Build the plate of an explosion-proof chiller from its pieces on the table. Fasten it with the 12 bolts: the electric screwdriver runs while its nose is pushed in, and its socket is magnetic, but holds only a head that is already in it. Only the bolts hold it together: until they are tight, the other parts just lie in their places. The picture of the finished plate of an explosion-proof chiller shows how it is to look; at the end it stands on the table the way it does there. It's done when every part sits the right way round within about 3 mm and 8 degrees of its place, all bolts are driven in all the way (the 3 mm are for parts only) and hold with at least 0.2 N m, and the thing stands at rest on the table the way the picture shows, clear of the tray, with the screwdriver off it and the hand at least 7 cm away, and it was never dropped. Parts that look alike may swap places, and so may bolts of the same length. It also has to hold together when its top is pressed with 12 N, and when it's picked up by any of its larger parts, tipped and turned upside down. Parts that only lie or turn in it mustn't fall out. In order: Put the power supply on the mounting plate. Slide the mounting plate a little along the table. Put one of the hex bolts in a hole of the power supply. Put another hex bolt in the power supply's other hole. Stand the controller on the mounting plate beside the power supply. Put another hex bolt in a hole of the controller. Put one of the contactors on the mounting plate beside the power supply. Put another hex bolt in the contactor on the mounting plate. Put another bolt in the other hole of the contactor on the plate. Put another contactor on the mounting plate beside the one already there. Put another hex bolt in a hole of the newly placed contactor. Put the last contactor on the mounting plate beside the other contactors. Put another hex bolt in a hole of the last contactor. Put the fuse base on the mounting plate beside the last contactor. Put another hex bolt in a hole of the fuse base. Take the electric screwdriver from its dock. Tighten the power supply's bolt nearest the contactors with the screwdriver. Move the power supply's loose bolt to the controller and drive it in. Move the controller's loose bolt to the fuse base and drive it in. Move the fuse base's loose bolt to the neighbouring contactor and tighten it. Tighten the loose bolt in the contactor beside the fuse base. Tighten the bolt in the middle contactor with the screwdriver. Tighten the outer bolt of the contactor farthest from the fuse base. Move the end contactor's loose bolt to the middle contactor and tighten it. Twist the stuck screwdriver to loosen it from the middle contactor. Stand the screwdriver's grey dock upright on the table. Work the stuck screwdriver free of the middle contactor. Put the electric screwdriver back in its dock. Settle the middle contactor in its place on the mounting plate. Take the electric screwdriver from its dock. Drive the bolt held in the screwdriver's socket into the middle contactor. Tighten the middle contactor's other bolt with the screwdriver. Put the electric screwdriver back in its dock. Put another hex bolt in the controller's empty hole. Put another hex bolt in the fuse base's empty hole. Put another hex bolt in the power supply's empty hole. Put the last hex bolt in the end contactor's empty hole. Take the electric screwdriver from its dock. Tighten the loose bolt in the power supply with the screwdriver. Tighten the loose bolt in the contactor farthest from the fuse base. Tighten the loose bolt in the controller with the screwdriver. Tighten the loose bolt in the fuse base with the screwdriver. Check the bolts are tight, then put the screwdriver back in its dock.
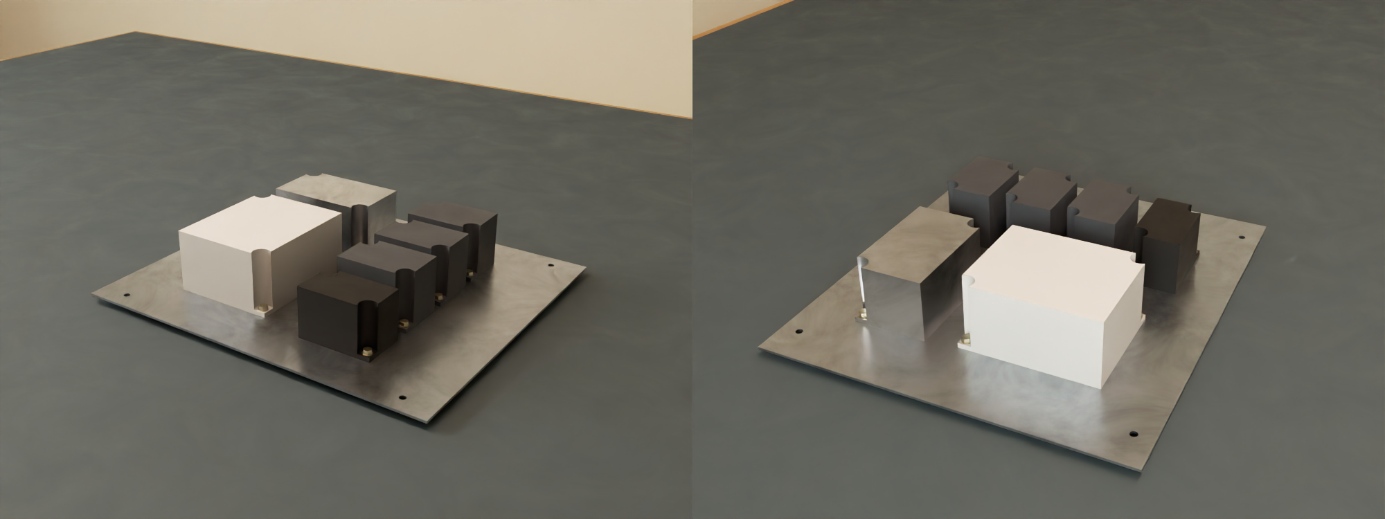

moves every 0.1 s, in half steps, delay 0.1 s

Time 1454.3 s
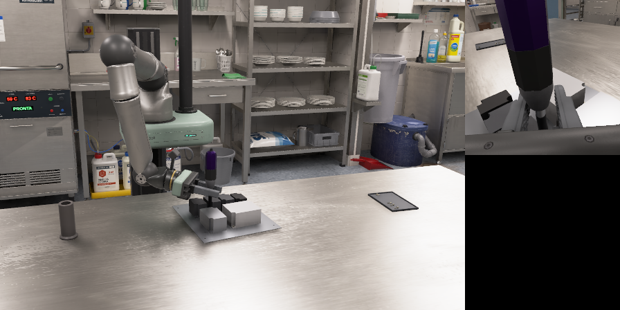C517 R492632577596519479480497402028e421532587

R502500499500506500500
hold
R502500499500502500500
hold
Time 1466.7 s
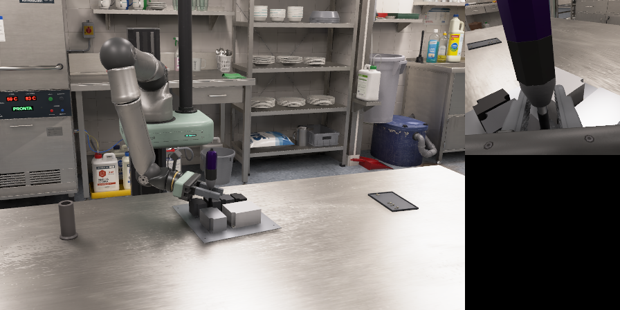C517 R492634577595520475475497403028e421534587

hold
hold
hold
hold
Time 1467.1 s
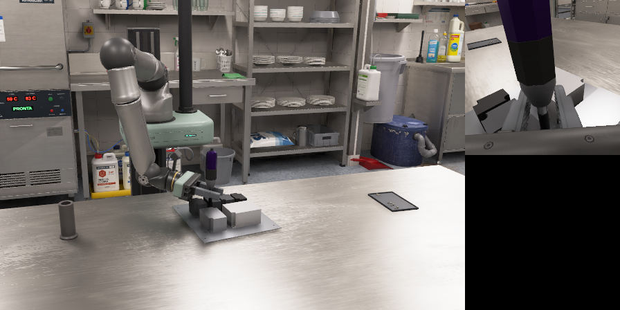C517 R492634577595520475475497403028e421534587

hold
hold
hold
hold
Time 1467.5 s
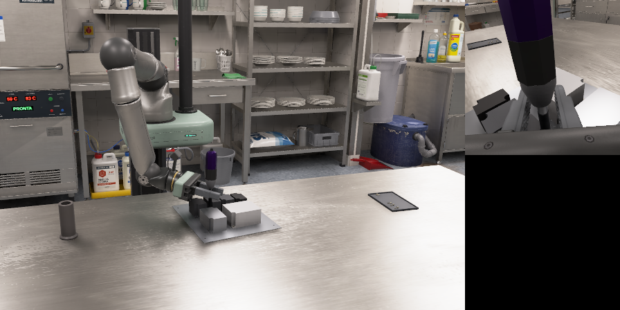C517 R492634577595520475475497403028e421534587

hold
hold
hold
hold
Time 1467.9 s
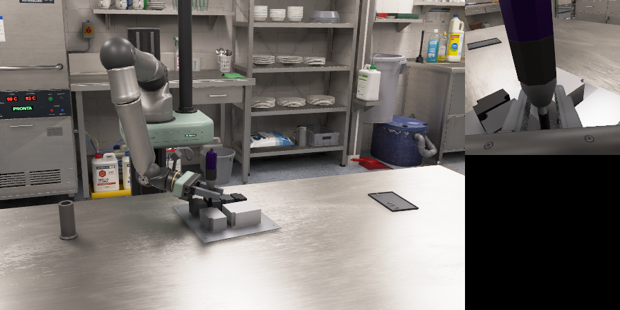C517 R492634577595520475475497403028e421534587

hold
hold
hold
hold
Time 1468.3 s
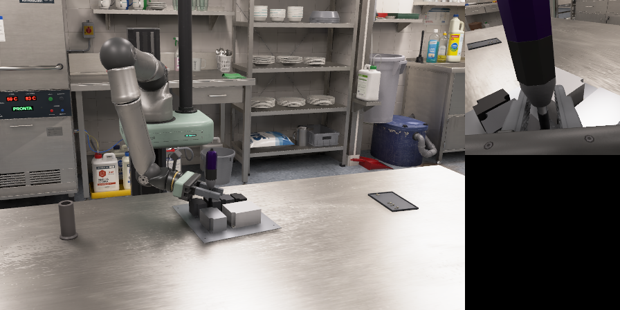C517 R492634577595520475475497403028e421534587

hold
hold
hold
hold
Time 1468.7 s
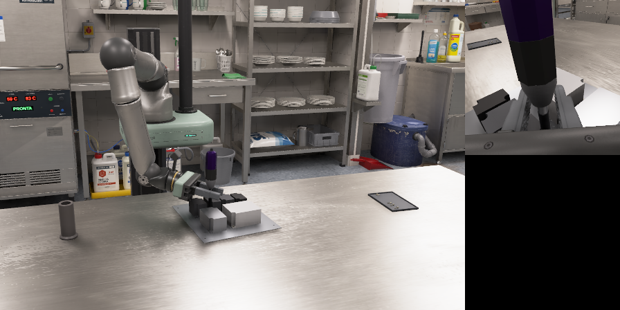C517 R492634577595520475475497403028e421534587

hold
hold
hold
hold
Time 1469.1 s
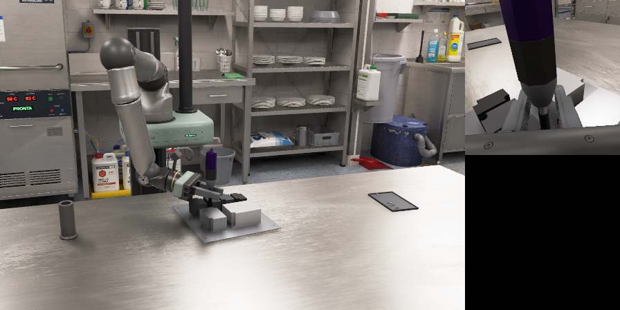C517 R492634577595520475475497403028e421534587

hold
hold
hold
hold
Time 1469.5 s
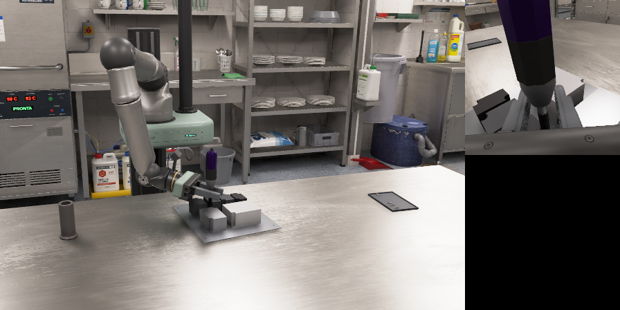C517 R492634577595520475475497403028e421534587

hold
hold
hold
hold
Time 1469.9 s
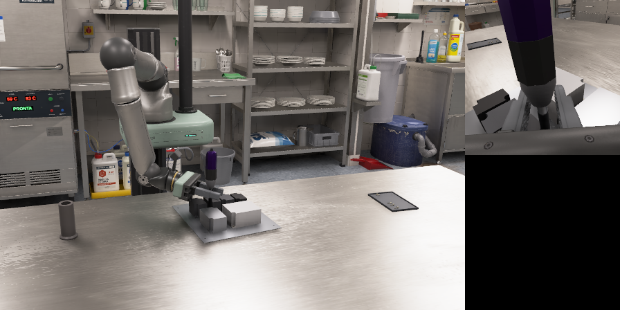C517 R492634577595520475475497403028e421534587

hold
hold
hold
R500502500500500500500
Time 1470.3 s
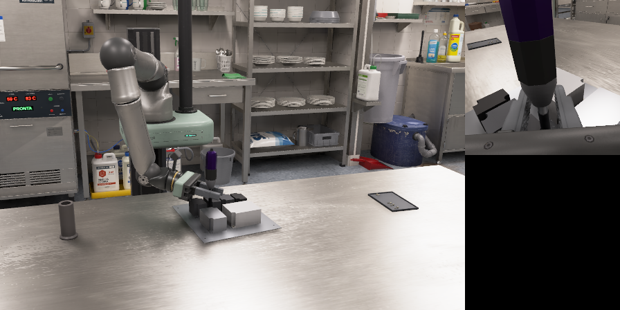C517 R492634577595520475475497403028e421534587

hold
R500502500501500502500
hold
R500502500
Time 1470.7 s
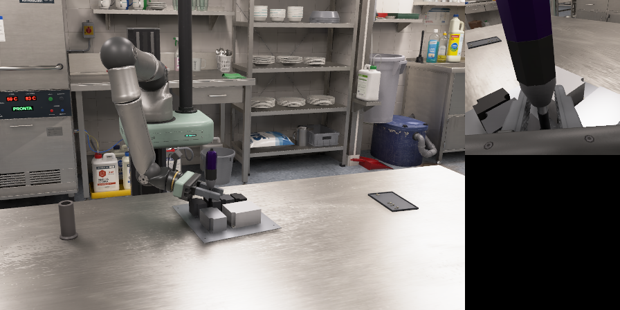C517 R492634577595521475475497403028e421533587

R502502499500500500500
hold
hold
hold
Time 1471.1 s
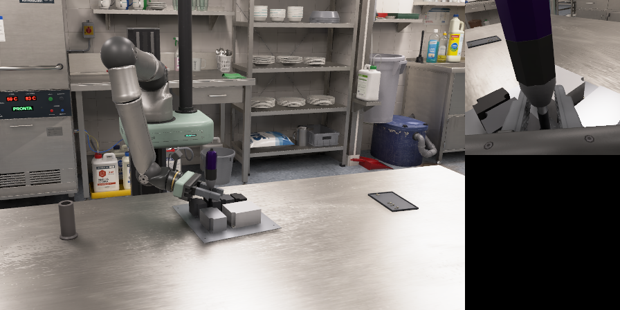C517 R492634577595521475475498403028e421533587

hold
hold
hold
hold
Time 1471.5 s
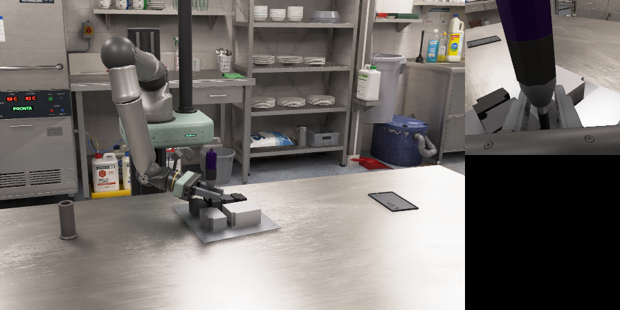C517 R492634577595521475475498403028e421533587

hold
hold
hold
R500500500500500500472
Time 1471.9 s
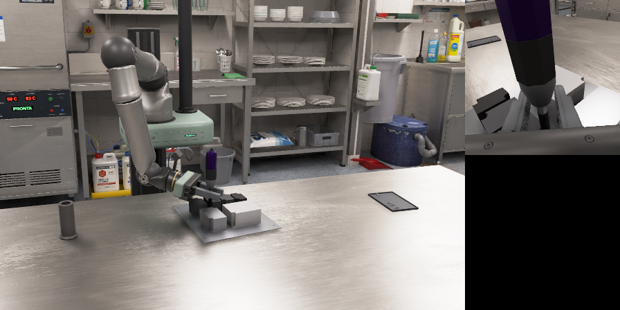C517 R492634577595521475475498403028e421533587

hold
R500500500499500498500
hold
hold
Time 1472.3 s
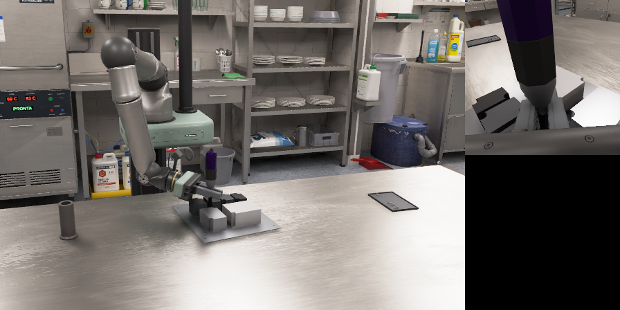C517 R492634577594522475476496403010e421533587

hold
hold
hold
hold
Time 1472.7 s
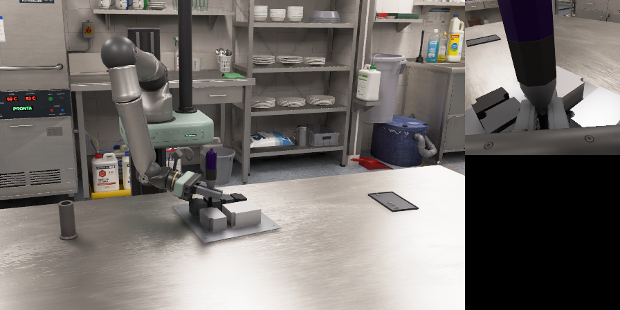C517 R492634577594522475475496403010e421533587

hold
hold
hold
hold
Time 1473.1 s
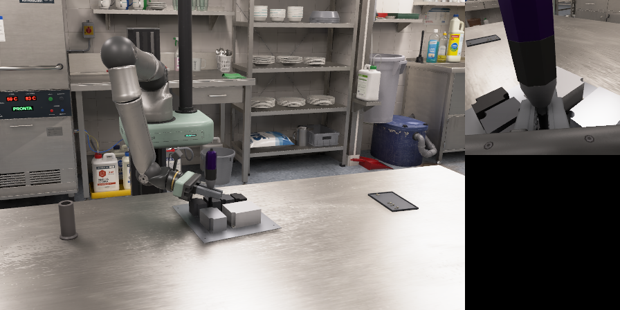C517 R492634577594522475475496403010e421533587

R500500500502500496500
hold
R498500501502500493500
hold
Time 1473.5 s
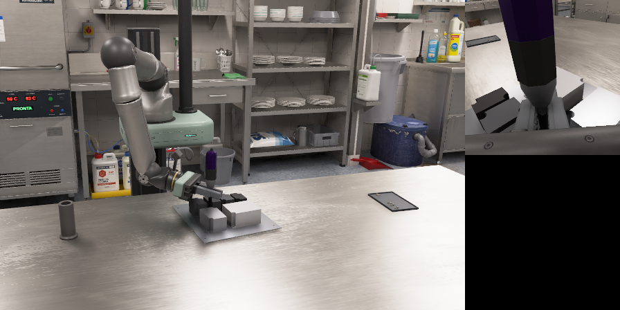C517 R492634577595521475475496403010e421533587

R498500501502500493500
hold
hold
hold
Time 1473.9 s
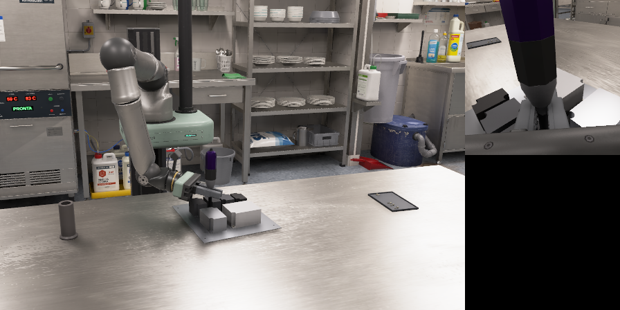C517 R492634577595520475475496403010e421534587

hold
hold
hold
hold
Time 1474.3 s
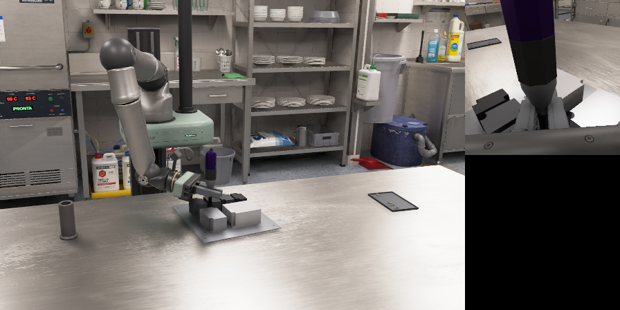C517 R492634577595519475475496403010e421534587

hold
hold
hold
hold
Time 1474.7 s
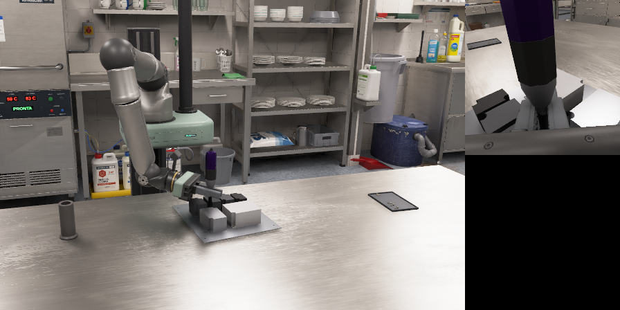C517 R492634577595519475475496403010e421534587

R500502500503500495500
R498500501502500493500
R500500500501500492500
hold
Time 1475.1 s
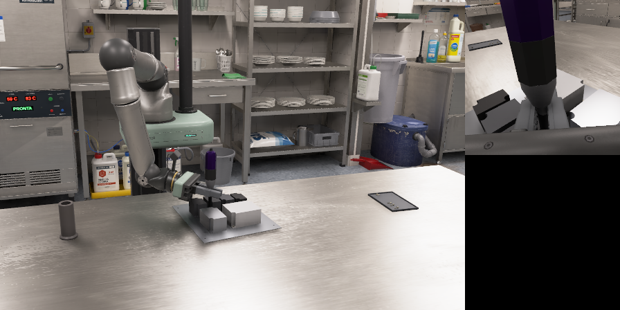C517 R492634577595518475476496403010e420534587

R500500500501500489500
hold
hold
hold
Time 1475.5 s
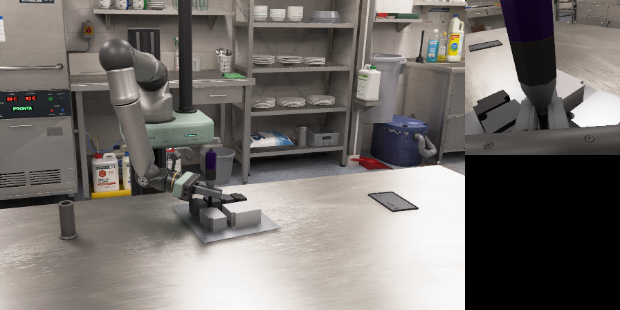C517 R492633577595517476476496403010e420535587

hold
R500500500499502490500
hold
hold
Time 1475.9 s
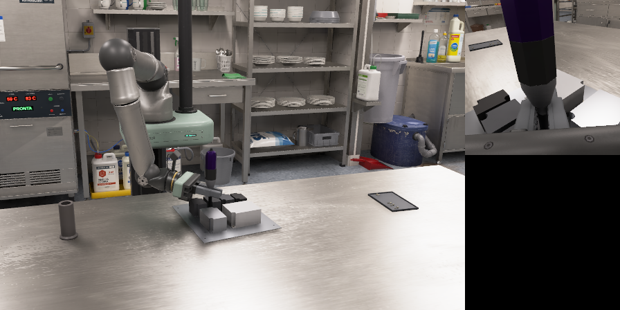C517 R492633577595518475476496403010e420534587

hold
hold
hold
hold
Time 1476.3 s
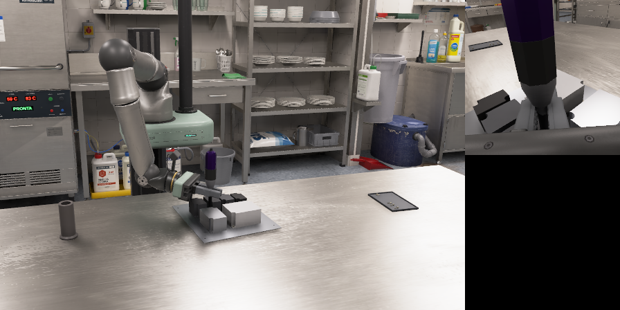C517 R492633577595517476476496403010e420534587

hold
hold
hold
hold
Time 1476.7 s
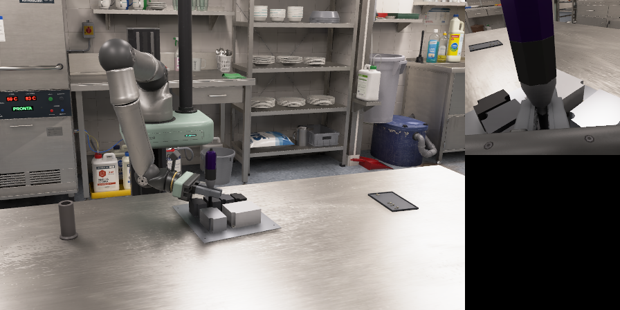C517 R492633577595517475476496403010e420534587

hold
hold
R503502500
hold
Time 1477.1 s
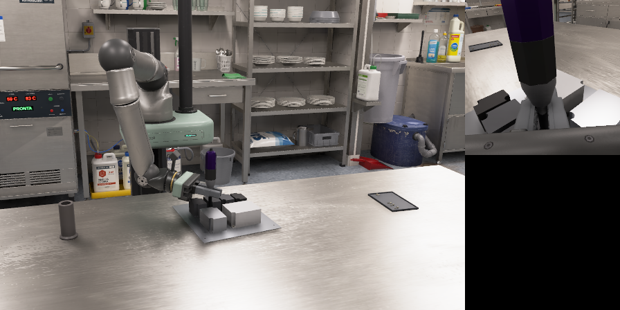C517 R492633577595517475476496403010e420535587

hold
hold
hold
hold
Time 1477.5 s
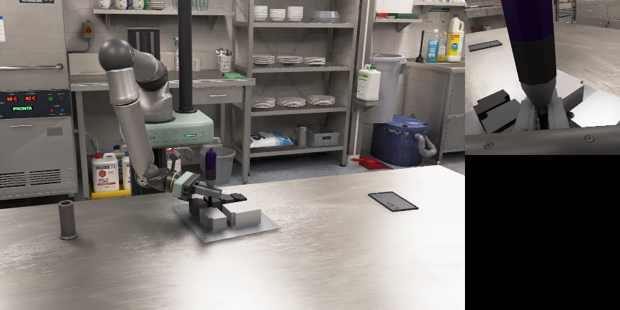C517 R492633577595517475476496403010e420535587

hold
hold
hold
hold
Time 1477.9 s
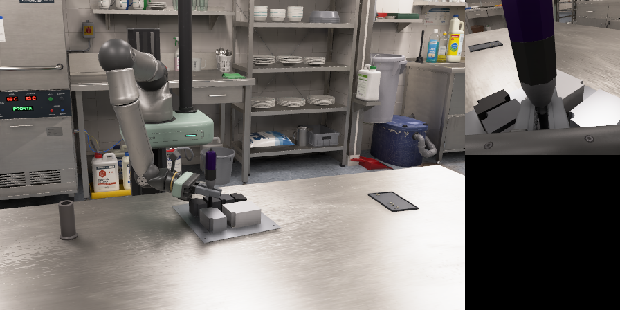C517 R492633577595517476476496403010e420535587

hold
hold
hold
hold
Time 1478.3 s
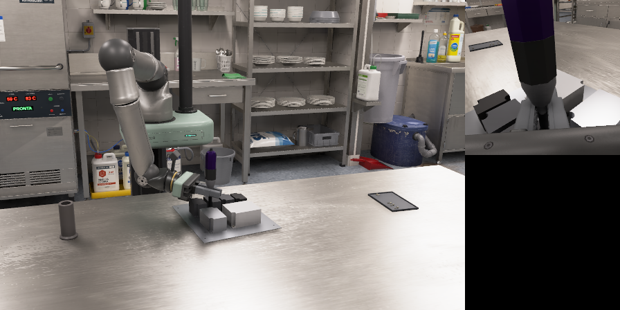C517 R492633577595517475475496403010e420535587

hold
hold
hold
hold
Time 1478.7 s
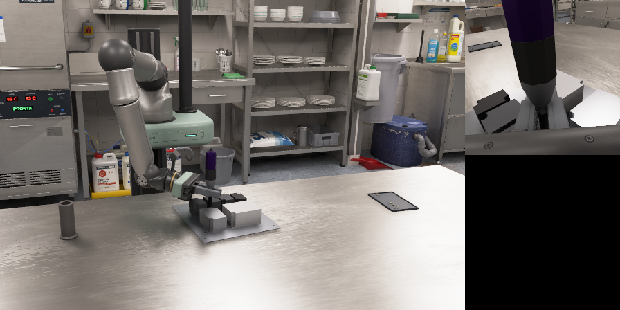C517 R492633577595517475475496403010e420535587

hold
hold
hold
hold
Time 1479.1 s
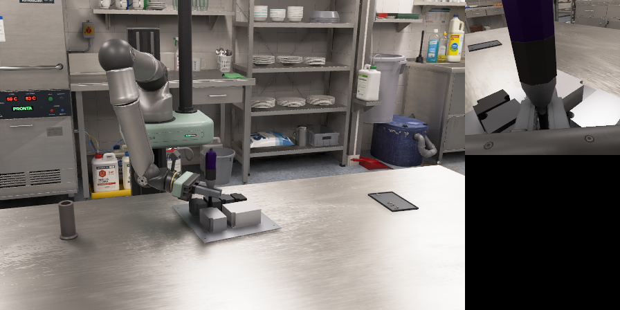C517 R492633577595517475476496403010e420535587

hold
hold
hold
hold
